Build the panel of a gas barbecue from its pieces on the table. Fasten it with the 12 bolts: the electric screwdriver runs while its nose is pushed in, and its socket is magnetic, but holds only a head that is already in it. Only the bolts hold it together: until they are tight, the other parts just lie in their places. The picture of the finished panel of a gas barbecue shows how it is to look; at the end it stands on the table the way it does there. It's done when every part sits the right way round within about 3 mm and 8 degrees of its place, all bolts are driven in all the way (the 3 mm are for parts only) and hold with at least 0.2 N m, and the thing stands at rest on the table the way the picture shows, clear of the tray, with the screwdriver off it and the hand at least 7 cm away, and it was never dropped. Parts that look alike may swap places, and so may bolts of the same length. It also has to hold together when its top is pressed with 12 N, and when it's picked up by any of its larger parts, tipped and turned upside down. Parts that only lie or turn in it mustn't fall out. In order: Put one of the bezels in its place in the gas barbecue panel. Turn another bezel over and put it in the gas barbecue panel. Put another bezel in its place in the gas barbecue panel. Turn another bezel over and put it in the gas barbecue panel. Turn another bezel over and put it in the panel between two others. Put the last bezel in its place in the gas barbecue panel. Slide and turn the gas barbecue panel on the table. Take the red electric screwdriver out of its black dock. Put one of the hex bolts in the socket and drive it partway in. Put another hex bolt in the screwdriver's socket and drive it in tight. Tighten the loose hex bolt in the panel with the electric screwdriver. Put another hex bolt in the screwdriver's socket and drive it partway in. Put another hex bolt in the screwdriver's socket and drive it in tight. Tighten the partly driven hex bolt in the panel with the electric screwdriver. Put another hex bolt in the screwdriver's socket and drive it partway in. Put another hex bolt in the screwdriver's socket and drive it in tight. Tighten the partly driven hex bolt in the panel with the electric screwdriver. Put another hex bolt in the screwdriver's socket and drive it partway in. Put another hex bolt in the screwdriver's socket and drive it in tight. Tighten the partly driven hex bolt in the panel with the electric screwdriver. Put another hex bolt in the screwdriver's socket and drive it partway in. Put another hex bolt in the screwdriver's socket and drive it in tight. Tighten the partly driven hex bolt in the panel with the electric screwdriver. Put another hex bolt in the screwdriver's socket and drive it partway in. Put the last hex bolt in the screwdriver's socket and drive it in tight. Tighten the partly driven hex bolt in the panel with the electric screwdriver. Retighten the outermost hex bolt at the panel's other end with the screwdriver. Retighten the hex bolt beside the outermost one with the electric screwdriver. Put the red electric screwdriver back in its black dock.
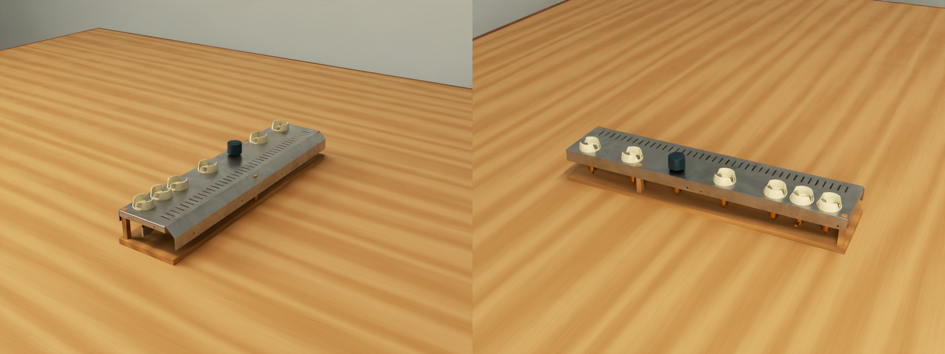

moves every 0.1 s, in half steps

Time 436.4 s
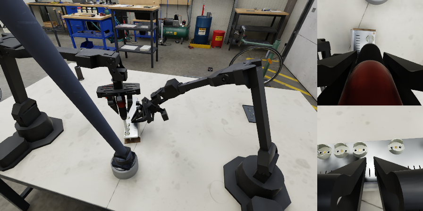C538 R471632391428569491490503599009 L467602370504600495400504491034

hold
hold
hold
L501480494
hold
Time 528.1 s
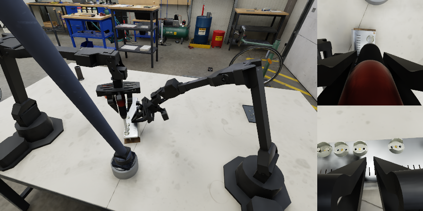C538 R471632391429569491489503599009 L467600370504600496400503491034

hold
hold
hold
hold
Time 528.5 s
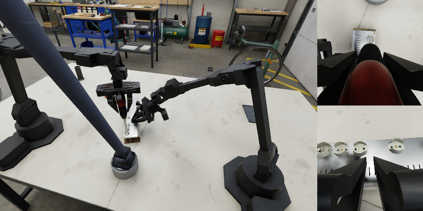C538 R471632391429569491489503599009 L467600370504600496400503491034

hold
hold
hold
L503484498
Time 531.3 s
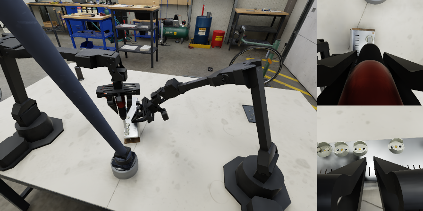C538 R471632391429569491489503599009 L467602370503600496400503491034

hold
hold
hold
hold
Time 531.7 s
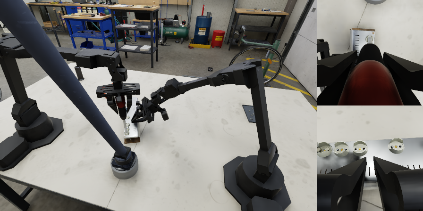C538 R471632391429569491489503599009 L467602370503600496400503491034

hold
hold
hold
L503482500
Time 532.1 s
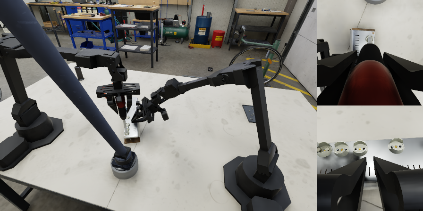C538 R471632391429569491489503599009 L467602370503600496400503491034

L503488500
L503494500
hold
hold
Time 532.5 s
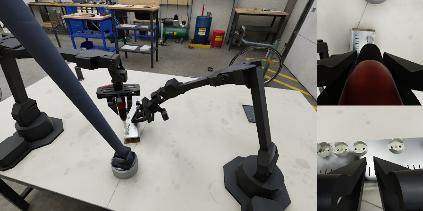C538 R471632391429569491489503599009 L467603370503600496400503491034

hold
hold
hold
hold
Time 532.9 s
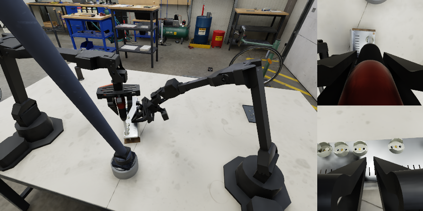C538 R471632391429569491489503599009 L467603370504600496400503491034

hold
hold
hold
hold
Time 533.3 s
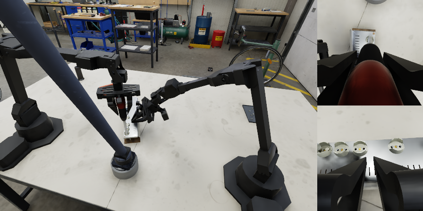C538 R471632391429569491489503599009 L467603370504600496400503491034

hold
hold
hold
hold
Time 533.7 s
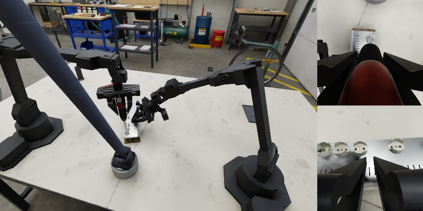C538 R471632391429569491489503599009 L467603370504600496400503491034

hold
hold
hold
hold
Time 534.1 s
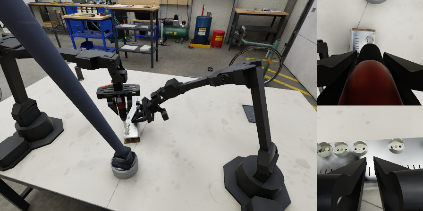C538 R471632391429569491489503599009 L467603370504600496400503491034

hold
hold
hold
hold
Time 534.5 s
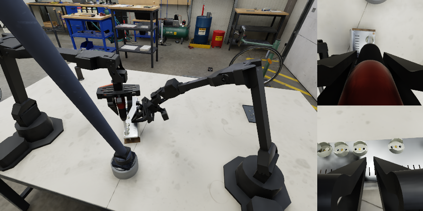C538 R471632391429569491489503599009 L467603370503600496400503491034

hold
hold
hold
hold
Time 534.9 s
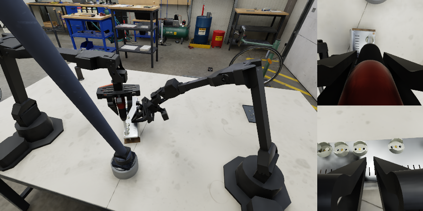C538 R471632391429569491489503599009 L467603370503600496400503491034

hold
hold
L503484500
L503488500
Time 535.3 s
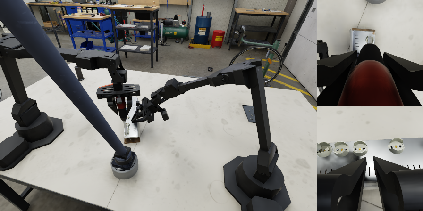C538 R471632391429569491489502599009 L467603370503600496400503491034

L503490500
L503490500
hold
hold
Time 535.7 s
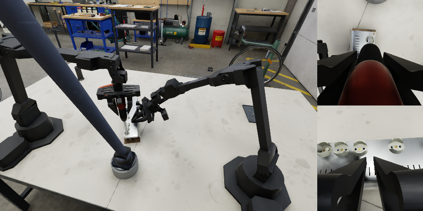C538 R471632391429569491489502599009 L467604370504600496400503491034

hold
hold
hold
hold
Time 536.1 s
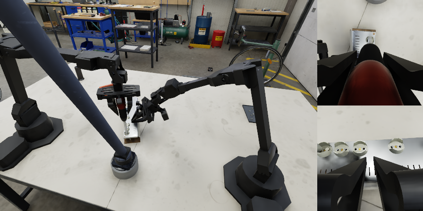C538 R471632391429569491489502599009 L467604370504600496400503491034

hold
hold
hold
hold
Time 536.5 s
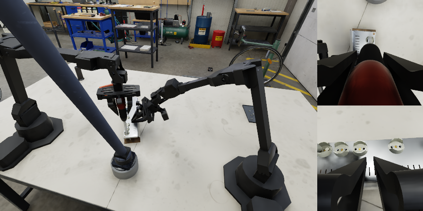C538 R471632391429569491489502599009 L467604370504600496400503491034

hold
hold
hold
hold
